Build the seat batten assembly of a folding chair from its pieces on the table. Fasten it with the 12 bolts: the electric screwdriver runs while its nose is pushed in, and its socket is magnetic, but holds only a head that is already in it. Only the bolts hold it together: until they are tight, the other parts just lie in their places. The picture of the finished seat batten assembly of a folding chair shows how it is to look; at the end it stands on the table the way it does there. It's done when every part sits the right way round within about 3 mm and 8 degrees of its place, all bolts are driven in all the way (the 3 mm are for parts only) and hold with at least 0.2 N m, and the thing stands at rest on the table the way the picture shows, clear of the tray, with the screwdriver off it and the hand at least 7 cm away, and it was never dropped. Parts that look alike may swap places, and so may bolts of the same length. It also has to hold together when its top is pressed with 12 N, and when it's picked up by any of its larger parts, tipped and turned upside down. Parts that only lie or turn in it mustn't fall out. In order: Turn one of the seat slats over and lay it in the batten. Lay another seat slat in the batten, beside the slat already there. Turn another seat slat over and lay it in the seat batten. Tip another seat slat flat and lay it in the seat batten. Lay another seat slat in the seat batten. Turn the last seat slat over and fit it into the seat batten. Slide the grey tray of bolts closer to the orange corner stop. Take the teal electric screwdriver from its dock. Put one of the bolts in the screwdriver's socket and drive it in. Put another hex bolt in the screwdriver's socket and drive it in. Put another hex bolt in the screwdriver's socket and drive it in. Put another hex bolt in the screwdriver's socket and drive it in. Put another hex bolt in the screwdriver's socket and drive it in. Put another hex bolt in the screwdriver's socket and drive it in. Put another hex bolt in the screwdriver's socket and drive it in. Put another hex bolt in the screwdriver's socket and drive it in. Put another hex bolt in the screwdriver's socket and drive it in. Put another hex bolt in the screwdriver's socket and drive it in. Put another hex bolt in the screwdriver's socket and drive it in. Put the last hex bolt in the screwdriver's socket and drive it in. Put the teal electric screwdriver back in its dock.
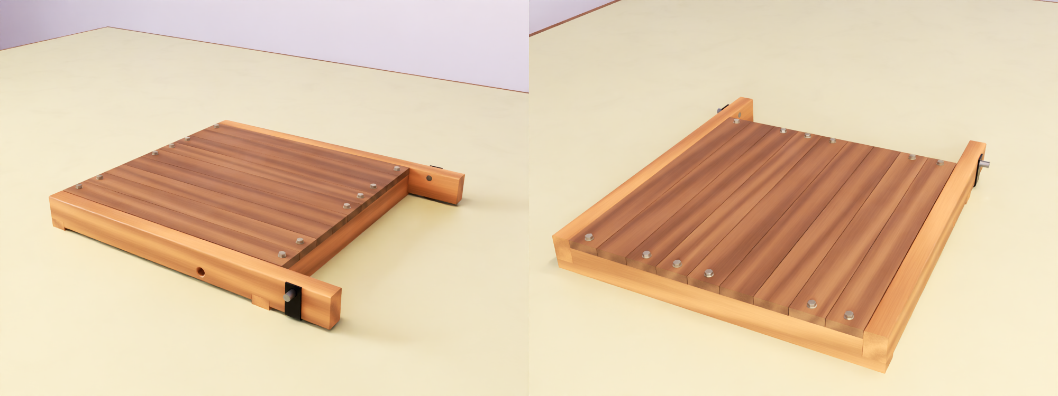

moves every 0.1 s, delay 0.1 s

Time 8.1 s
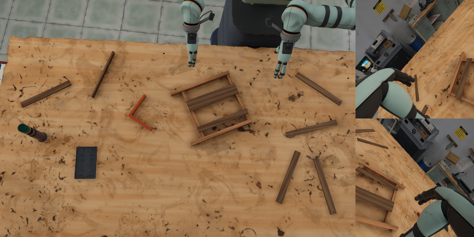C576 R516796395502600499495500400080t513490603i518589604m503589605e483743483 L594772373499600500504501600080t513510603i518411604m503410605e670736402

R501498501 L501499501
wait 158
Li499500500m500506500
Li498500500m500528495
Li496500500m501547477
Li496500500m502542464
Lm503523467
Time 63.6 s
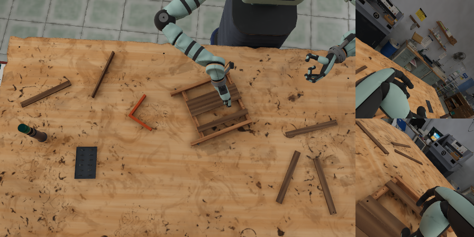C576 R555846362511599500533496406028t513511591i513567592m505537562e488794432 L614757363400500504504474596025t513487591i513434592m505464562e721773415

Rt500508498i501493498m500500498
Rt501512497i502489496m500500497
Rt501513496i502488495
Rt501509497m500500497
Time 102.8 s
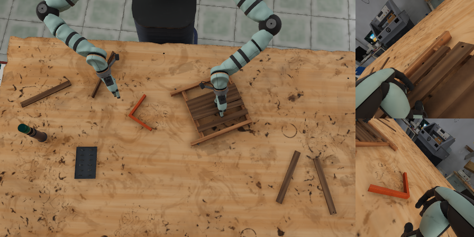C576 R431846371511599500533496406021t514516591i514563592m505537562e364794442 L550859353494600493464504593012t514478590i515443591m505463553e596789424

L499500502501498500500
L500500502501498500500
L500500501501498500500
hold
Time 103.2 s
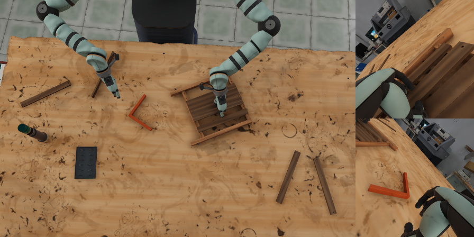C576 R431846371511599500533496406021t514516591i514563592m505537562e364794442 L550860353494600495461502592012t514478590i515443591m505463553e595789423

L500499502500499500500
L500499502501499500500
L500498502t502488495i502511496
hold
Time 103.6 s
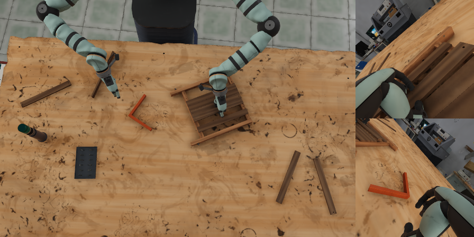C576 R431846371511599500533496406021t514516591i514563592m505537562e364794442 L550860353494600496460501591012t514477590i515443591m505463553e595789423

L500498501500499501500t501492497i501507497
Lt500498499i500502499
Lt499501500i499499499
Lt499502500i499498500
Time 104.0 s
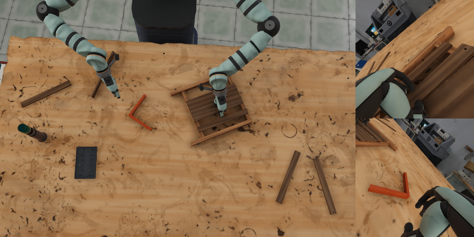C576 R431846371511599500533496406021t514516591i514563592m505537562e364794442 L550860353494600496459501591011t514477590i515444591m505463553e595789423

hold
Li500499500
Lt500502500i500498500
Lt500503500m500501504
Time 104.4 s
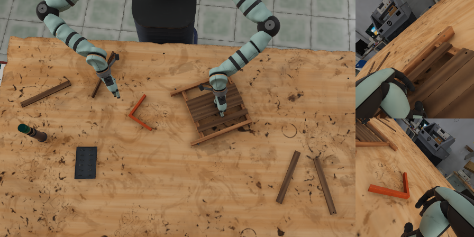C576 R431846371511599500533496406021t514516591i514563592m505537562e364794442 L550860353494600496459501591013t513478590i515442591m505463553e595789423

Lm500501506
Li499499500m500501506
Lt500503500i499497500m500500505
hold
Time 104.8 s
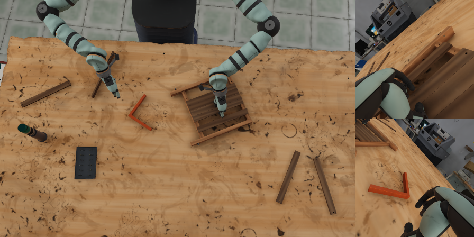C576 R431846371511599500533496406021t514516591i514563592m505537562e364794442 L550860353494600496459501591016t513481590i514440591m505464559e595789423

L500497501m500499502
L500491501
L496483500m500500501
L488473496
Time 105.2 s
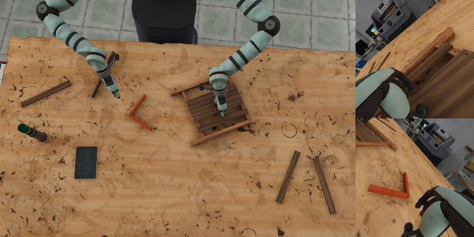C576 R431846371511599500533496406021t514516591i514563592m505537562e364794442 L550857353494600496459501591020t513483590i514438591m505463562e595787423

L483468493e490485489
L484473494
L488481496
hold
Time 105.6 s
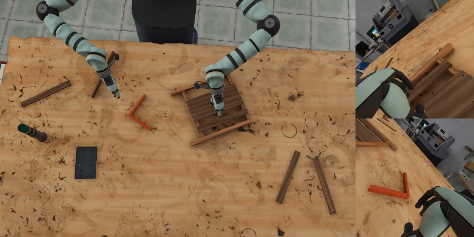C576 R431846371511599500533496406021t514516591i514563592m505537562e364794442 L543846350494600496459501591020t513483590i514438591m505463562e592782419

L499497500
hold
hold
hold
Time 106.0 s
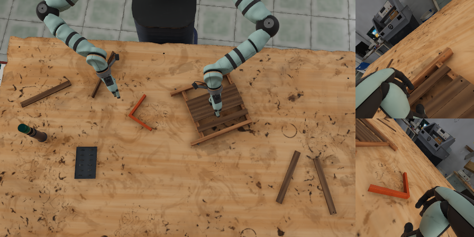C576 R431846371511599500533496406021t514516591i514563592m505537562e364794442 L542845350494600496459501591020t513483590i514438591m505463562e592782419

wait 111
R497499499t500499500i500501500
R491499496
R481499492500499501500
R470500488
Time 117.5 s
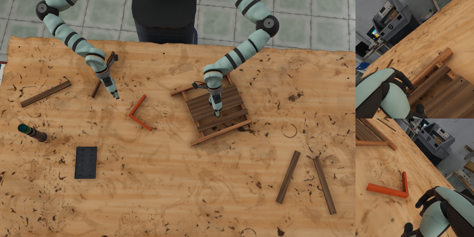C576 R428847370511599500533497406022t514515591i514563592m505537562e363793443 L542845350494600496459501591020t513483590i514438591m505463562e592782419

R462501483500499501500
R456502479499498501500
R453502480499498501500
R452502485500498502500
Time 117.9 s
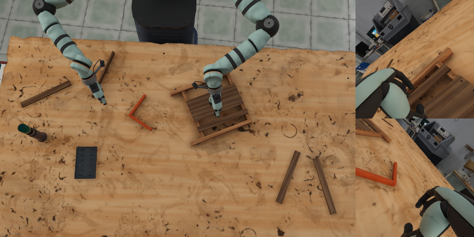C576 R410848361510600500536497407022t514515591i514564592m505537562e361790445 L542845350494600496459501591020t513483590i514438591m505463562e592782419

R451502490500498502500
R450501495499498502500
R448500500499498502500
R445501504
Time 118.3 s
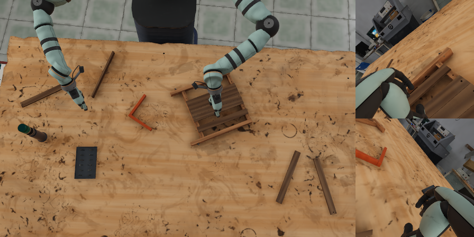C576 R388849357508600500539497408022t514515591i514564592m505537562e359790448 L542845350494600496459501591020t513483590i514438591m505463562e592782419

R445502507500498502500
R447503509
R450503513499498502500
R452502518499498502500
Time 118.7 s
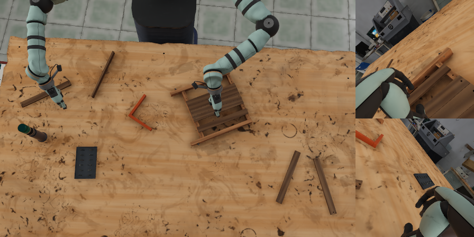C576 R364851360506600500541498409022t514515591i514564592m505537562e358792452 L542845350494600496459501591020t513483590i514438591m505463562e592782419

R453502524500498502500
R455503529500498502500
R460503529500498502500
R466503526500499502500
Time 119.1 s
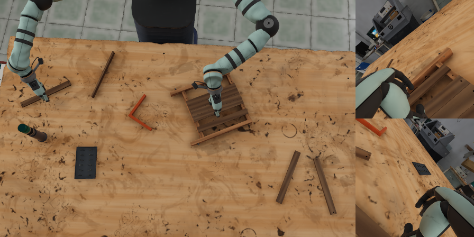C576 R343853371504600499544498410022t514515591i514564592m505537562e356793458 L542845350494600496459501591020t513483590i514438591m505463562e592782419

R475502519
R484500512
R492499508501499501500
R497499504
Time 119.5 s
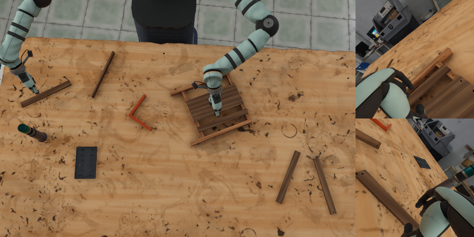C576 R332854378503600499545498411022t514515591i514564592m505537562e355794460 L542845350494600496459501591020t513483590i514438591m505463562e592782419

hold
hold
hold
hold
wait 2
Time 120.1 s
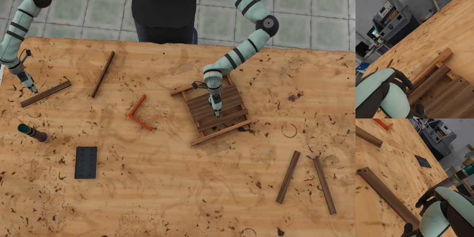C576 R332854379502600500545499411022t514515591i514564592m505537562e355794460 L542845350494600496459501591020t513483590i514438591m505463562e592782419

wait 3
R502500499
R504504497
R507510492
R508514488
R508517488
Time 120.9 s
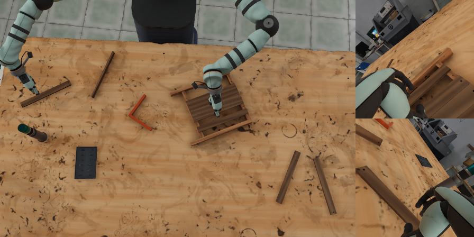C576 R333858376502600500546499411022t514515591i514564592m505537562e358798455 L542845350494600496459501591020t513483590i514438591m505463562e592782419

R507518491
R505515495
R503511499
R502508500
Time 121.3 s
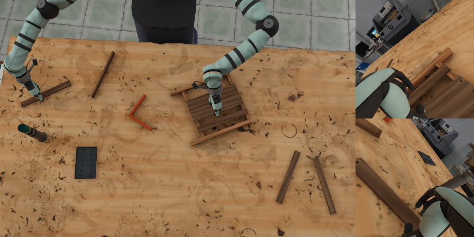C576 R335866372502600500546499411022t514515591i514564592m505537562e362802449 L542845350494600496459501591020t513483590i514438591m505463562e592782419

R501505501
R501503501
R501501501
R501501501
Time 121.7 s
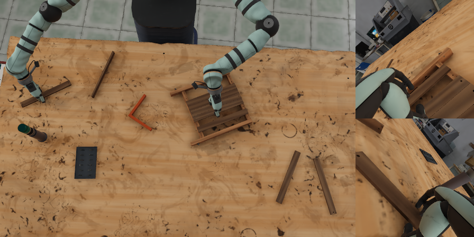C576 R335869372502600500545499411022t514515591i514563591m505537562e364803448 L542845350494600496459501591020t513483590i514438591m505463562e592782419

hold
Rt499500500
Rt500502500i500499501
Ri500499500
Rt500506499i500495499m500500499
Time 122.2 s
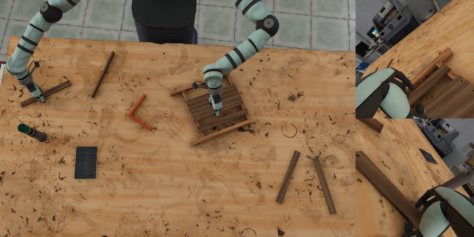C576 R336869371502600500545499411021t514516590i514563591m505537562e364803447 L542845350494600496459501591020t513483590i514438591m505463562e592782419

Rt501510498i501491498m500500497 L500498501
Rt501512497i502489497
Rt501510498i501492498m500500497
Ri501492498m500500497
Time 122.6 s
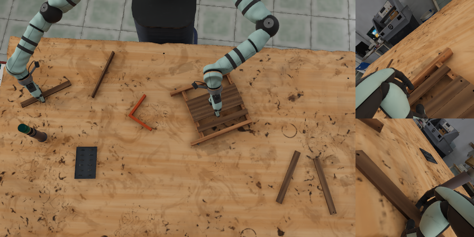C576 R335869372502600500545499411013t514522589i515558590m505537559e364803447 L542845350494600496459501591020t513483590i514438591m505463562e592782419

Rt501509497i501491497
Rt501510497i502490497m500500497
Rt501511496
Rm500500498
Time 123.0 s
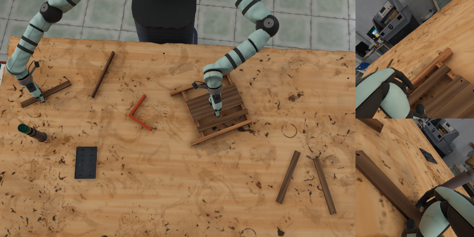C576 R335869372502600500545499411012t514522590i515557591m505537555e364803447 L542845350494600496459501591020t513483590i514438591m505463562e592782419

Ri501490496m500500498
Rm500500498
Rm500501498
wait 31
Rt501511497
hold
R501499501
R501498501
R501495501t501511496
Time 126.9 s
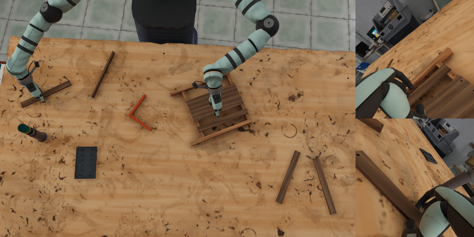C576 R335869372502600500545499411013t514522590i514557591m505538553e364803447 L542845350494600496459501591020t513483590i514438591m505463562e592782419

R501488501
R503480501500501499500i502489496e490489508
R508473502500502498500
R514469501501502496500
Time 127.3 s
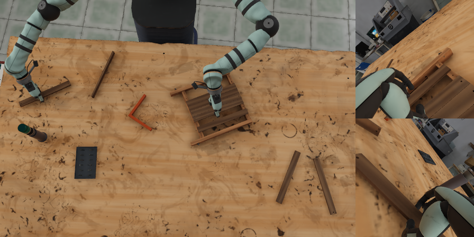C576 R336864371503600501544499410013t514522590i514557591m505538553e359799452 L542845350494600497459501591020t513483590i514438591m505463562e592782419

R522465499503503494500
R530465498505505491500
R537468498506506488500
R542470498506506487500
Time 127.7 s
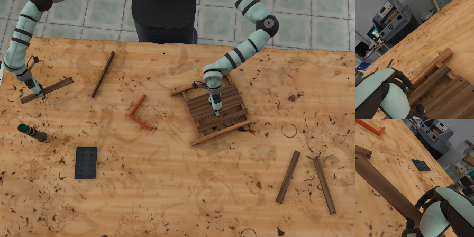C576 R347850371513599505539500408013t514522590i515557591m505538553e356791456 L542845350494600496459501591020t513483590i514438591m505463562e592782419

R543470497506507487500
R543470498507507487500e499485498 L500497501t500503500i500498500
R543470499507507486500 L498494502500500502500
R544469498506507486500 L495489502500500505500
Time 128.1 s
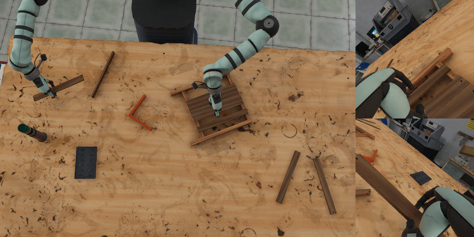C576 R366837369533594513529503404013t514522590i515557591m505538553e354784457 L542844350493600496459500591022t513485590i514437591m505463562e592782419

R544469498506507487500 L490482502501500509500
R544470497507507487500 L486475503501500513500
R543470496507507486500 L483469503501500516500
R543470496506507486500 L482465503502500517500
